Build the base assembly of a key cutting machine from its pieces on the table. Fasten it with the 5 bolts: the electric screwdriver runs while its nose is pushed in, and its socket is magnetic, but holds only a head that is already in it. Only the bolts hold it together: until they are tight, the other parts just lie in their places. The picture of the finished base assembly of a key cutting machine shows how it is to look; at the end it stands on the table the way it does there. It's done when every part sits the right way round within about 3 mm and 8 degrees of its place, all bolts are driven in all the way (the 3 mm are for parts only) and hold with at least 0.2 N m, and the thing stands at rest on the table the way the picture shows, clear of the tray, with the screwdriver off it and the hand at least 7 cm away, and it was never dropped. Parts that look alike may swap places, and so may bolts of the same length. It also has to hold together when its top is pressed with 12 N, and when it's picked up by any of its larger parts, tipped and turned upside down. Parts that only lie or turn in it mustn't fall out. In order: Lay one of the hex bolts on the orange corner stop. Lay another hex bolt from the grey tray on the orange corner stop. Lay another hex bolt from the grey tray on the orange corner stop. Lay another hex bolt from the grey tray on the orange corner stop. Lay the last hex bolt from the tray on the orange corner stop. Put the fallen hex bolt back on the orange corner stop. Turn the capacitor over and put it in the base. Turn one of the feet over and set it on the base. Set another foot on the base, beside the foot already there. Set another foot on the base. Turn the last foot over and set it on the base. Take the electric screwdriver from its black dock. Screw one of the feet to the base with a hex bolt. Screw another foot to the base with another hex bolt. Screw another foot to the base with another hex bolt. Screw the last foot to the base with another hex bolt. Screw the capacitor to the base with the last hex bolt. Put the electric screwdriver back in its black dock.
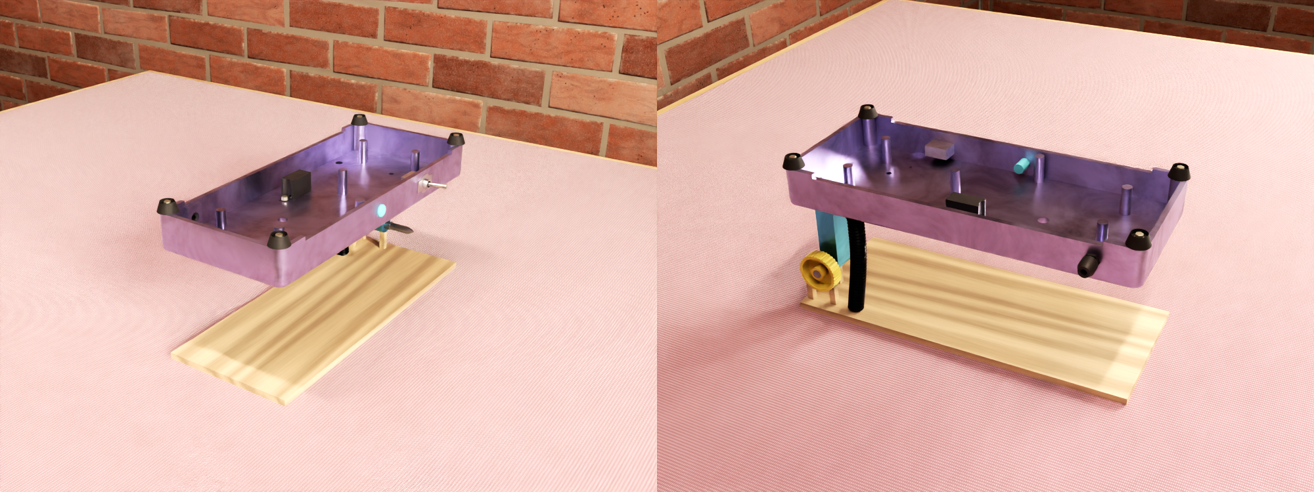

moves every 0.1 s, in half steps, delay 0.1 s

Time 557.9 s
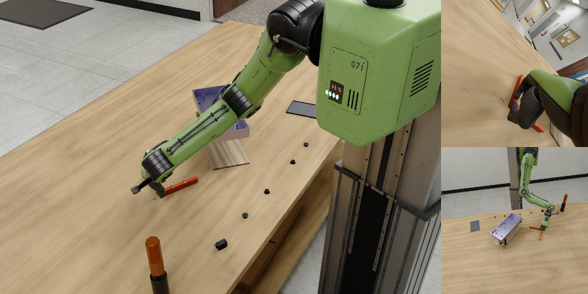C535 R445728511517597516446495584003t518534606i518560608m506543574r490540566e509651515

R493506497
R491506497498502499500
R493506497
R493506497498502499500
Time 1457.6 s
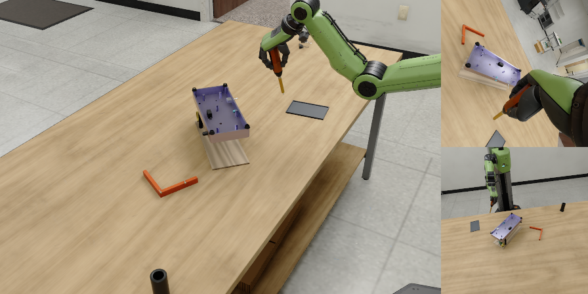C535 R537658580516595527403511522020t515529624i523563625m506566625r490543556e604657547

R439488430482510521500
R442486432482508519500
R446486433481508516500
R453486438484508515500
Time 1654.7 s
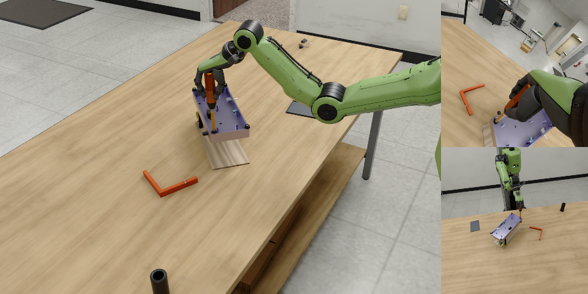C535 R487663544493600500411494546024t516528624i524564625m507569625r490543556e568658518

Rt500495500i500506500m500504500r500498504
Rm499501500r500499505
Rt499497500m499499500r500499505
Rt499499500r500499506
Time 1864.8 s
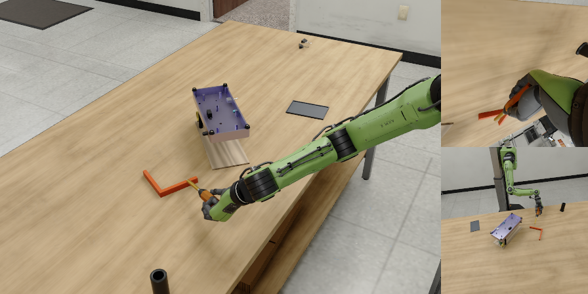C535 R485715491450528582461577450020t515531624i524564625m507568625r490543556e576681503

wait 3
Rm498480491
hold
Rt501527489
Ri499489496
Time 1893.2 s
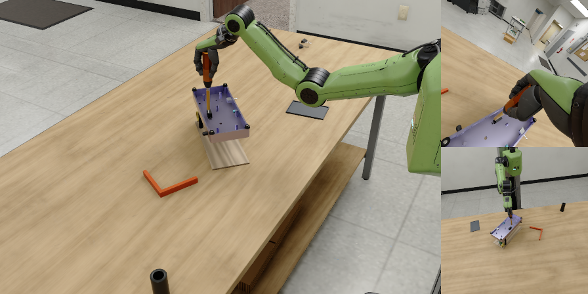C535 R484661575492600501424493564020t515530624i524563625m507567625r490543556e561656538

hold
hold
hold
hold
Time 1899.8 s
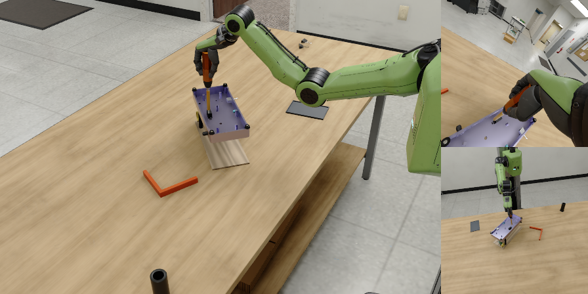C535 R484661575492600501424493564020t516530624i524563625m507567625r490543556e561656538

hold
hold
hold
hold
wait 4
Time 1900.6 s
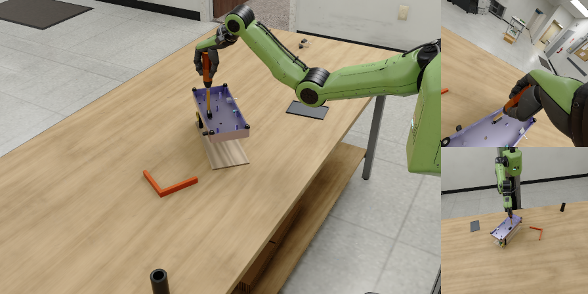C535 R484661575492600501424493564020t516530624i524563625m507567625r490543556e561656538

hold
hold
hold
hold
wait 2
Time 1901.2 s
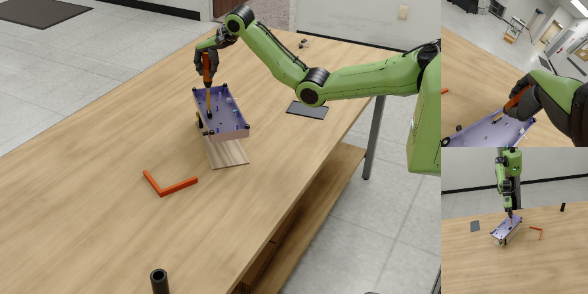C535 R484661575492600501424493564020t516530624i524563625m507567625r490543556e561656538

hold
hold
hold
hold
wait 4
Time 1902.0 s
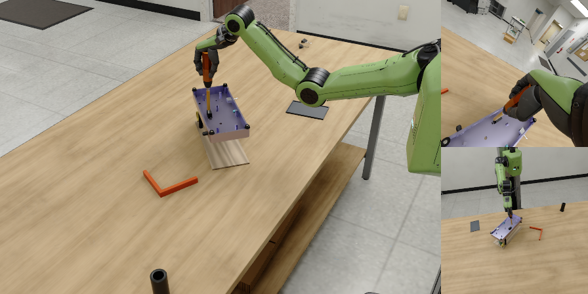C535 R484661575492600501424493564020t516530624i524563625m507567625r490543556e561656538

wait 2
R501498498
R503510497503496499500
R504526495506492496500
R503528497
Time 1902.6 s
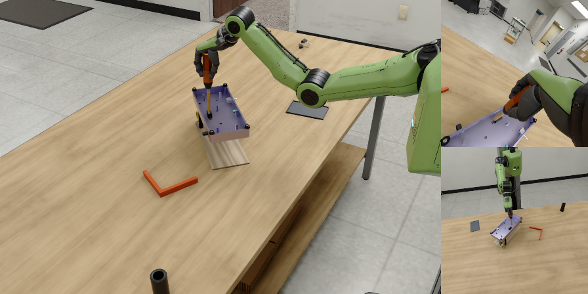C535 R484662574492600502423493563020t516530624i524563625m507567625r490543556e562657538

R502518501503498499500
R502508501
hold
hold
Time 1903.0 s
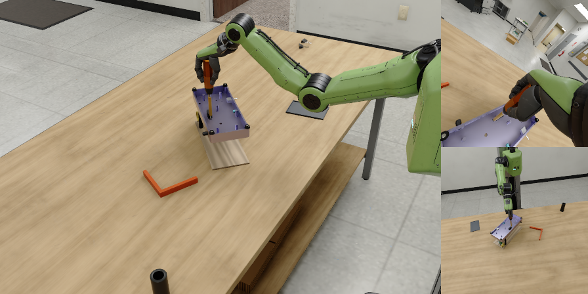C535 R484667575494600504421493561020t516530624i524563625m507567625r490543556e563660537

Rt500520493
hold
hold
hold
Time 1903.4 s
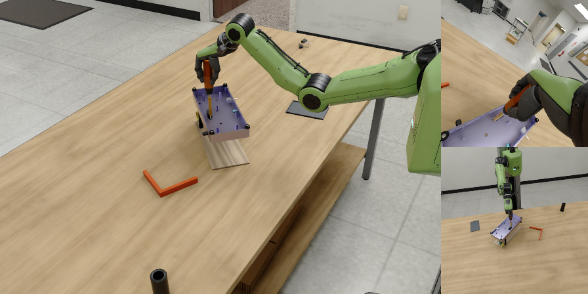C535 R484666575494600504421493561020t515530624i524563625m507567625r490543556e563660537

hold
hold
hold
hold
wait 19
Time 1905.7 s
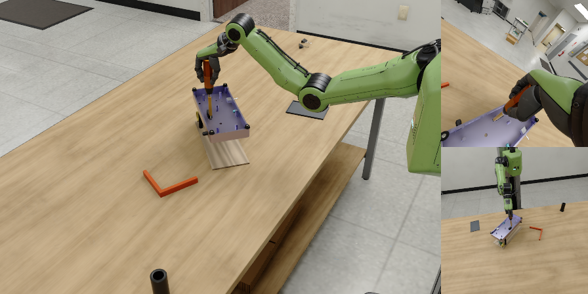C535 R484666575494600504421493561020t515530624i524563625m507567625r490543556e563660537

hold
R499498502
R499500504
hold
R499500502m499486495
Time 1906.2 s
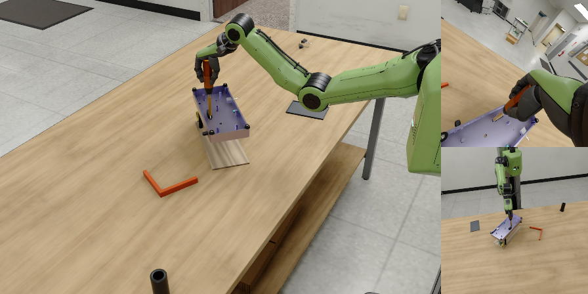C535 R484667575494600504421493561020t515530624i524563625m507567625r490543556e563660537

R500500500
R502500501
R502502501
hold
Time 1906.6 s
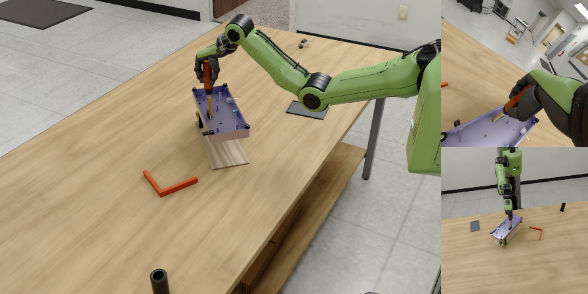C535 R484667575494600504421493561020t515530624i524563625m506567625r490543556e563660537

R501500498
hold
R501500498
R501500498
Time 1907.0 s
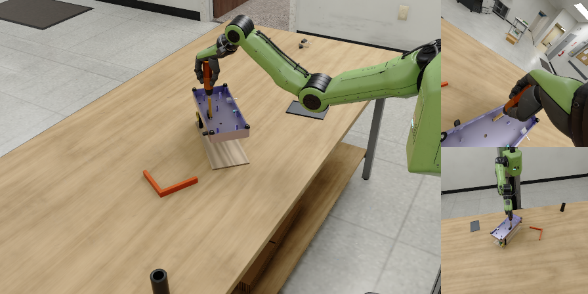C535 R484668575494600504421492561020t515530624i524563625m506567625r490543556e563660537

R501500498
R501500498
hold
hold
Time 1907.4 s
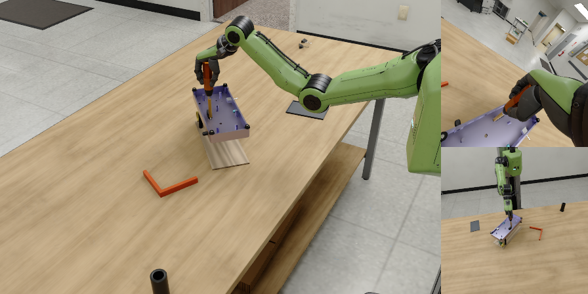C535 R484669575494600504421492561020t515530624i524563625m506567625r490543556e563661537

R500500500
hold
R502500501
hold
hold
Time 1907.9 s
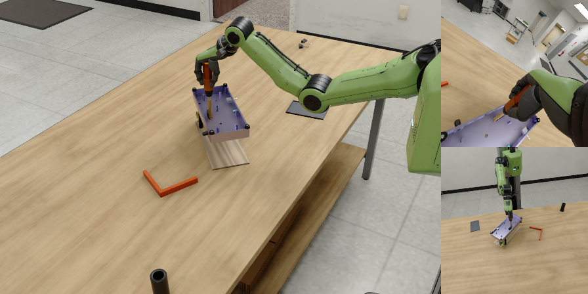C535 R484669575494600504421493561020t515530624i524563625m506567625r490543556e563661537

R500500500
hold
R501500498
R501500498
hold
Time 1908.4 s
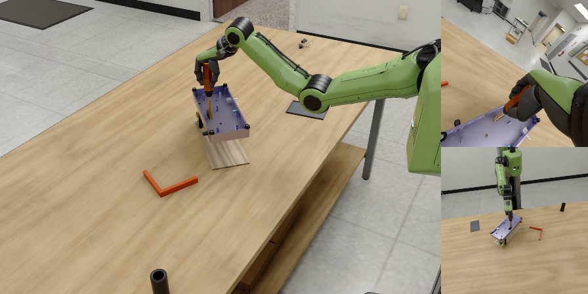C535 R484669575493600504421492561020t515530624i524563625m506567625r490543556e564661537

hold
hold
hold
hold
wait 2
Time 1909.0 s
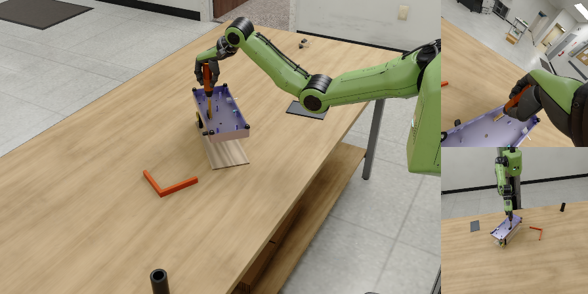C535 R484669575494600504421492561020t515530624i524563625m506567625r490543556e564661537

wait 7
Rt501519494
hold
hold
hold
hold
hold
hold
Rm499486494
hold
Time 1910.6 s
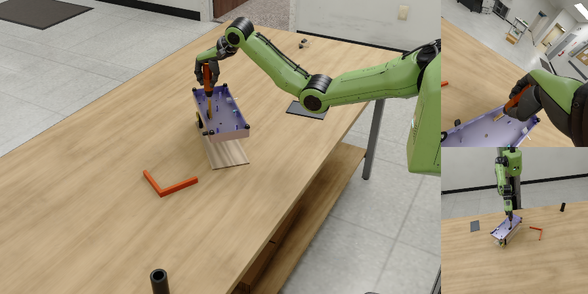C535 R484669575494600504421492561020t515530624i524563625m506567625r490543556e564661537

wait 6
Rt500519493
hold
Ri498494498
Rt500519494
hold
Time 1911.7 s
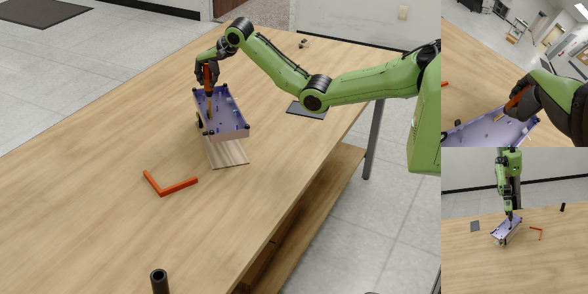C535 R484669575494600504421492561020t515530624i524563625m505567625r490543556e564661537

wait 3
Rt499519493
hold
hold
Rt500519494
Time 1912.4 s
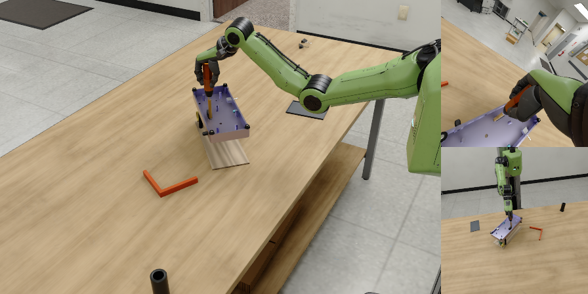C535 R484669575494600504421492561020t515530624i523563625m505567625r490543556e564661537

hold
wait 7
Rt499519494
hold
hold
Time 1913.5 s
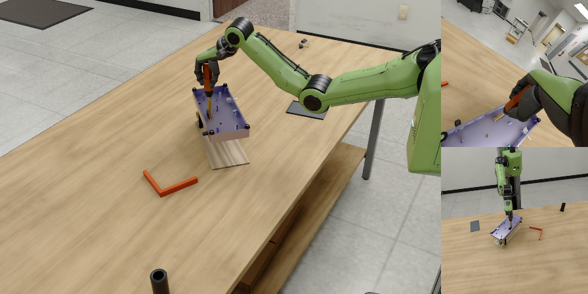C535 R484669575494600504421492561020t515530624i523563625m505567625r490543556e563661537

hold
hold
hold
hold
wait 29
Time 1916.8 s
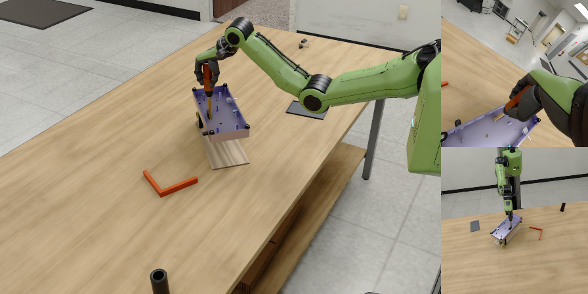C535 R484669575494600504421492561020t514530624i523563625m505567625r490543556e563661537

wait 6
Rt500521493
R502502501t501528489i499491497m500483492
R502504501i499490497m500482492
R502506501t501529488i499489497
R501508503i498490497
R499508502m500481492
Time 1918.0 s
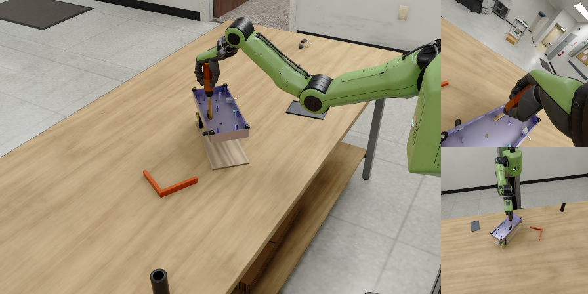C535 R484670575493600504421492561019t514530624i524562625m505567625r490543556e564661537

R499510502
hold
R502510501
hold
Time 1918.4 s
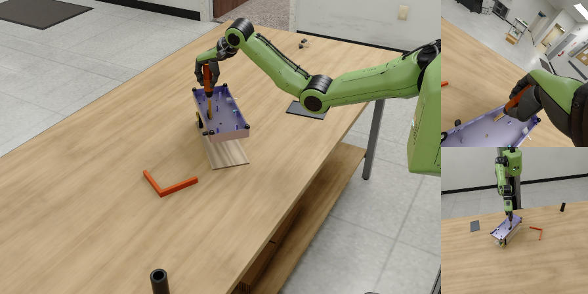C535 R484670575493600504421492561019t514531624i523562625m506567625r490543556e564661537

R499510502
R499512502
hold
hold
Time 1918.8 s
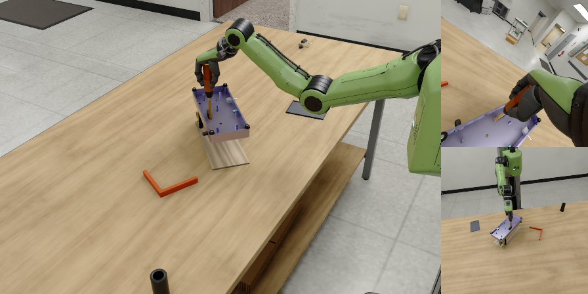C535 R484670575493600504421492561019t514531624i523562625m506567625r490543556e564662537

hold
R499512502
hold
hold
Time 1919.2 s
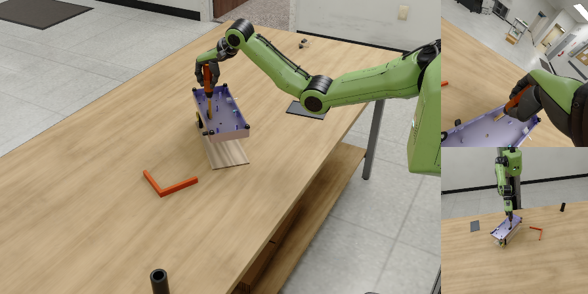C535 R484670575493600504421492561019t514531624i523562625m506567625r490543556e564662537

hold
R500512500
Rt502529489
hold
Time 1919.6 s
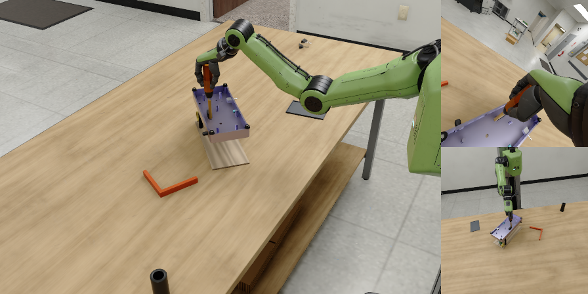C535 R484671575493600504421492561019t514531624i523562625m506567625r490543556e564662537

R499512502
hold
Rt503529488
hold
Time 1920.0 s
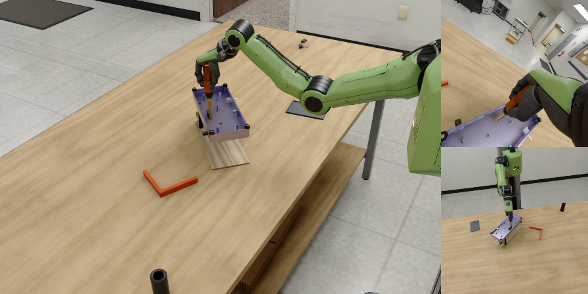C535 R484671575493600504421492561019t514530624i523562625m506567625r490543556e564662537

hold
hold
R501512503
hold
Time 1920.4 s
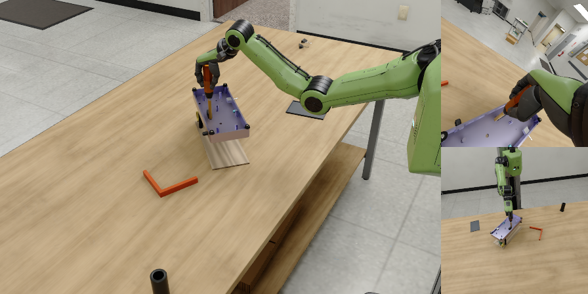C535 R484671575493600504421492561019t514531624i523562625m506567625r490543556e564662537

hold
hold
hold
hold
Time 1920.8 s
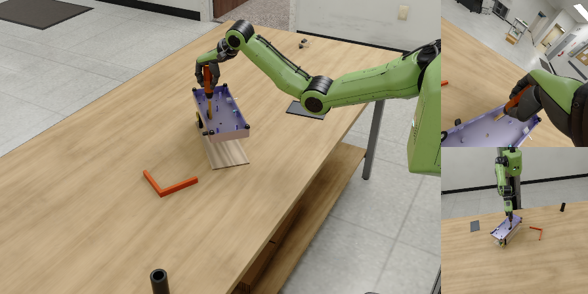C535 R484671575493600504421492561019t514531624i523562625m506567625r490543556e564662537

hold
R499512502
hold
hold
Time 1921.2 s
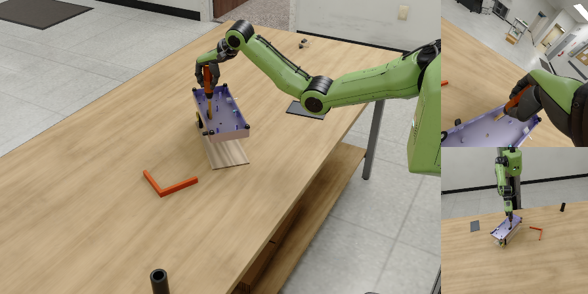C535 R484671575493600504421492561019t514531624i523562625m506567625r490543556e564662537

hold
R501510503498502499500
hold
R500512500
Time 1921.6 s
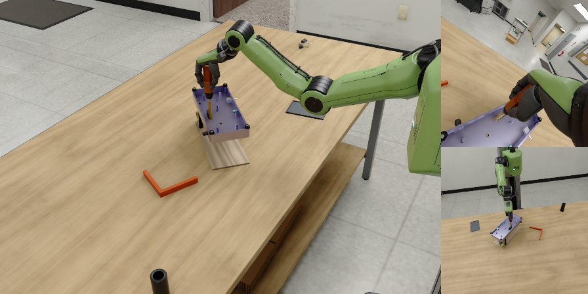C535 R484671575493600504421492561019t514531624i523562625m506567625r490543556e564662537

R500512500t506529488
R499500502500500500500t511530488i499494498
Ri499496498
Ri499493497
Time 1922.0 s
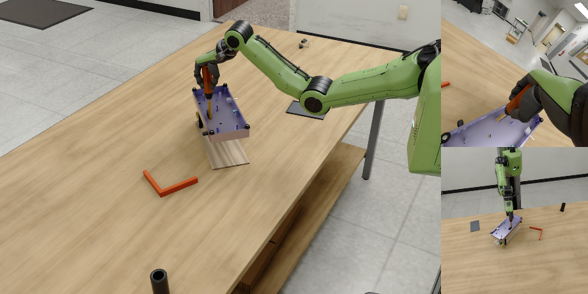C535 R483671574493600503421492561019t511530623i523561625m507568625r490543556e564662536

Rt505529488i498490496
Rt503528489
Ri498489497
hold
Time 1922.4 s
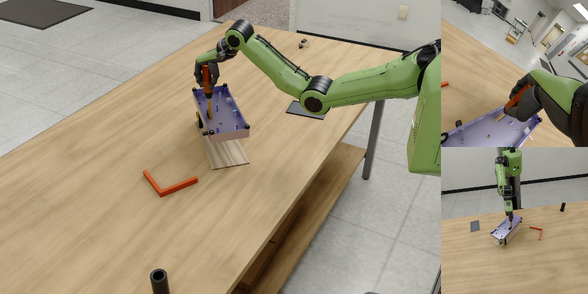C535 R483671575493600504422492562019t516531624i524563625m506567625r490543556e564662537

hold
hold
Rt502529488
hold
